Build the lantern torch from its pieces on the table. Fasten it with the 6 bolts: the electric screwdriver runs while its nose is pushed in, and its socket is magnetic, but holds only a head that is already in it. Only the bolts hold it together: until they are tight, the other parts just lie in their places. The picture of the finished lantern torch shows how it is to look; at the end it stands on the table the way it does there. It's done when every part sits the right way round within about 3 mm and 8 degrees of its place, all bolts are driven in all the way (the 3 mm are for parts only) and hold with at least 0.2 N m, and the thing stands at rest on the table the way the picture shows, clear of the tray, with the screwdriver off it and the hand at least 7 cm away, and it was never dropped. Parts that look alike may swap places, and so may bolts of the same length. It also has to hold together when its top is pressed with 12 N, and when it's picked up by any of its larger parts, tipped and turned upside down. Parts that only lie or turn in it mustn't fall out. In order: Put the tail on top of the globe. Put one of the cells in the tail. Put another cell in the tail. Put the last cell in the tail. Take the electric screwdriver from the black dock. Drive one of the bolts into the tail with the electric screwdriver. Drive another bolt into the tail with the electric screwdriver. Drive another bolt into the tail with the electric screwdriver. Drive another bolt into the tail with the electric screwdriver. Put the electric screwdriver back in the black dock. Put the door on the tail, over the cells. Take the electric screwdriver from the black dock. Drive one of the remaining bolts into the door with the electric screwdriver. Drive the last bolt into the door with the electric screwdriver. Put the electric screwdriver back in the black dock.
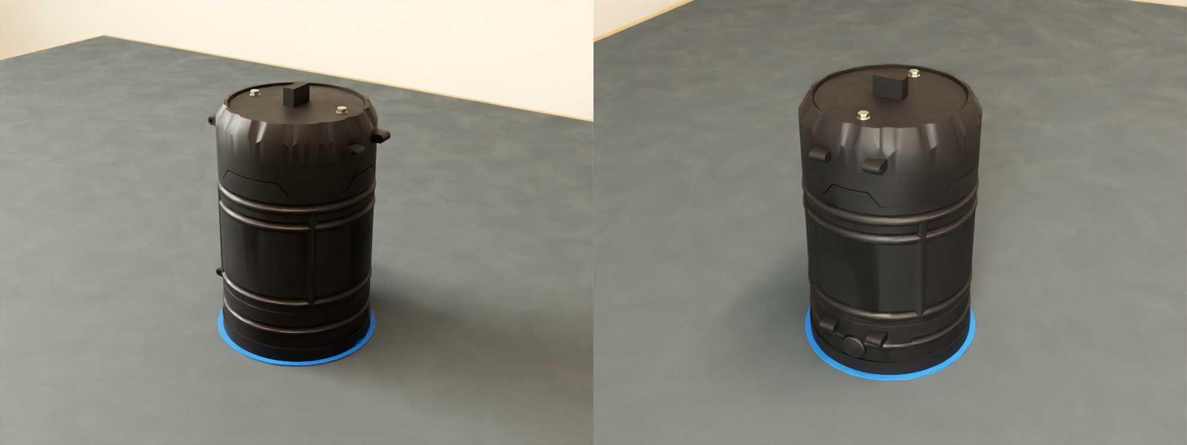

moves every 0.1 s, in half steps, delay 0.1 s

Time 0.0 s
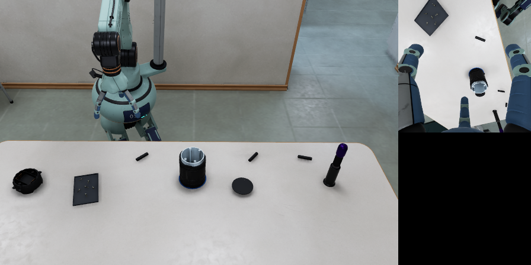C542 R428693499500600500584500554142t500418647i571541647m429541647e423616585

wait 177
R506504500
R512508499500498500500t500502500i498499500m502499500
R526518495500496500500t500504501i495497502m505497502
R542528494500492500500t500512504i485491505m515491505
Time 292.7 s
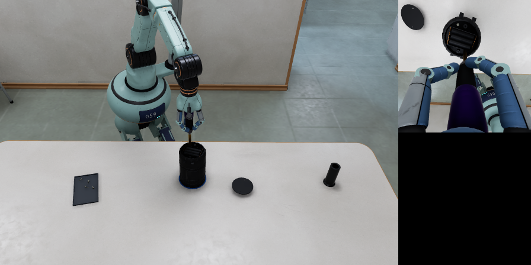C542 R492712498501600500412501548027t500480646i522498645m493521644e456624573

Rt500487501i507515502m481500502
Rt500492501i504513502m485498502
Ri500509501m491494501
Rt500501500i499505500m496495501
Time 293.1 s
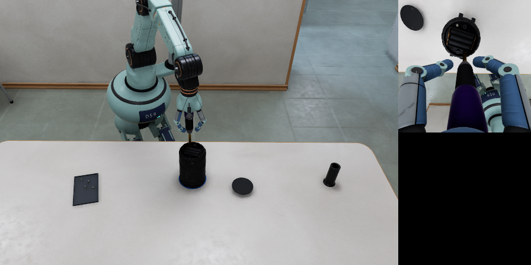C542 R492712498501600499412501548044t500469646i528508646m480522646e456624573

Ri499503500m498496500
R500530500504500502500m499498500
R498530500504500504500t500504500i497499500m502497500
Rt500505500i496498500m503497500
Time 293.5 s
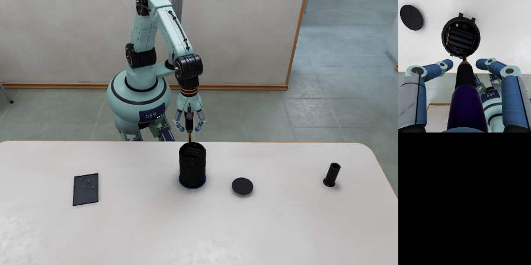C542 R492712498500600500412500548046t500469647i527515646m474516646e456624573

Rt500505500i496498500m504497500
Rt500505500i496498500m504498500
Rt500505500i496498500m504498500
Rt500505500i496498500m504498500
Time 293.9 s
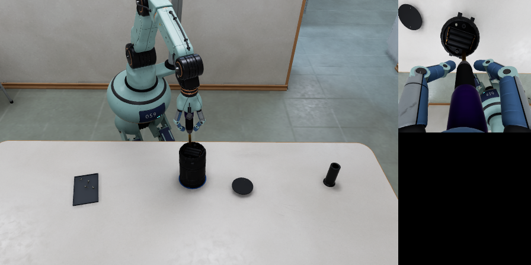C542 R492712498499600500412500548036t500475647i523513646m477513646e456624573

Rt500505500i496498500m504498500
Rt500502500i496498500m504498500
Rt500499500i496498500m504498500
Ri499500500m504497500
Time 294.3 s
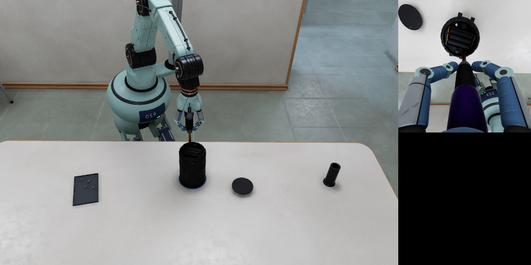C542 R492712498500600500412500548027t500479647i519511647m481511646e456624573

Rt500511495i488493494m512493494
Rt500524488i473484482m526485482
Rt500534479i462478467m537479467
Rt500533479i462478467m537479467
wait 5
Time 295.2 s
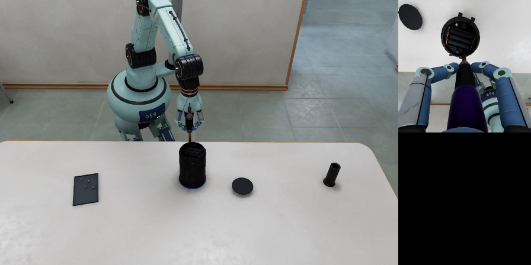C542 R492712498500600500412500548022t500481646i517510646m484510646e456624573

R500498498
R502438496
R502414498
R500446502
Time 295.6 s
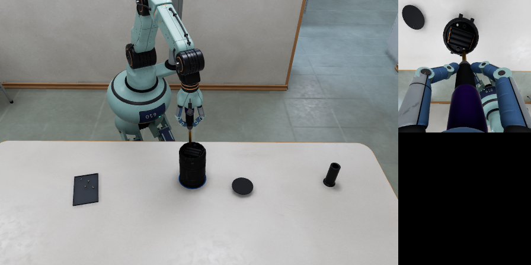C542 R492704497499600501412499548022t500481646i517510646m484510646e456624573

hold
R502498498
hold
hold
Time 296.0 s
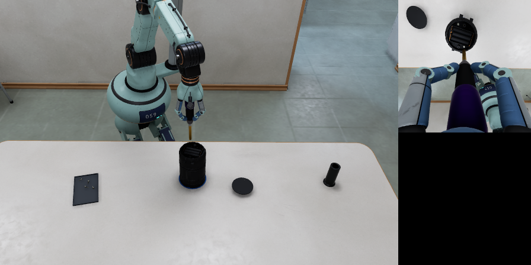C542 R492700498499600501412499548022t500481646i517510646m484510646e455623574

hold
hold
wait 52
R496498500
R486496497
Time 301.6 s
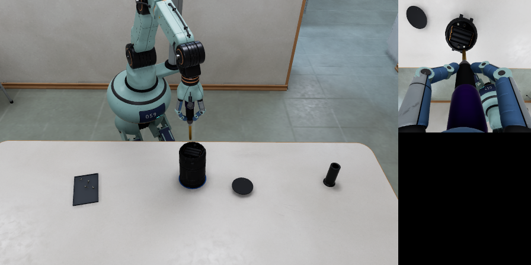C542 R492700498499600501412499548022t500481646i517510646m484510646e455623574

R472496495500496500500
R452496492500490500500
R436500489500484500500
R423508486500476500500
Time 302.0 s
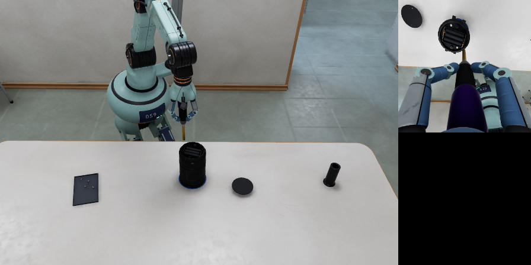C542 R484699496499600501410499544022t500481646i517510646m484510646e453622575

R413518486500470502500
R413524486498470502500
R413528484498472500500
R413530484500474500500
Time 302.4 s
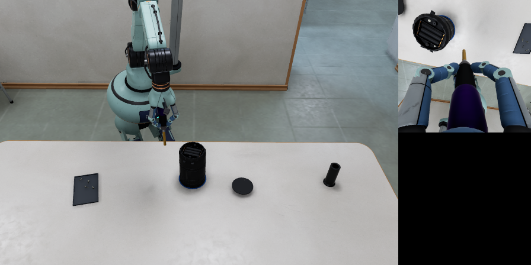C542 R468703493499600500403499526022t500481646i517510646m484510646e448621575

R413532484500474502500
R415534482500474502500
R417538484500474502500
R421540486498476502500
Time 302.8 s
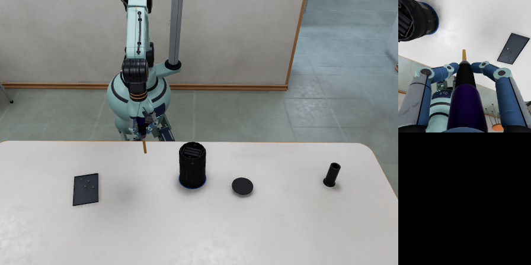C542 R447712489499600500400499504022t500481646i517511646m484510646e444622572

R421540486498476502500
R423538484500478502500
R421540482500478500500
R415544484500476500500i463477466
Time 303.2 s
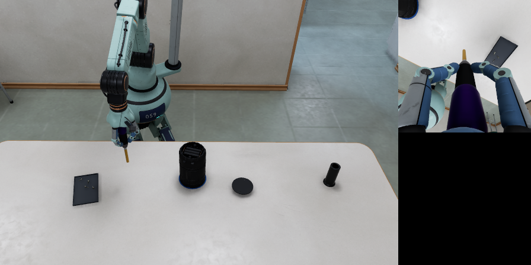C542 R431720486498600499401498488022t500481646i517511646m484510646e439625567

R413542486498474502500
R413540484498472502500
R417540482500474502500i463476467
R415542484500472502500
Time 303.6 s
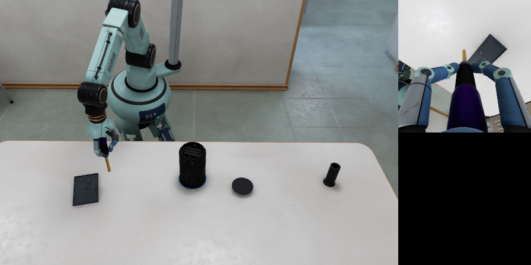C542 R410731482499600499406498467022t500481646i517511646m484510646e432629560

R419538486498470502500
R421536486498468502500
R431532487500468502500
R442526489500472502500
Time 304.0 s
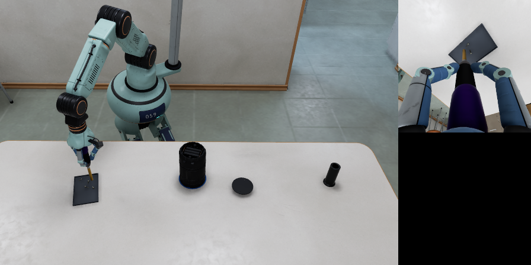C542 R393739479498600498416498446022t500481646i517511646m484510646e423636552

R456518492498480502500
R474508495498488500500
R488502497500494500500
hold
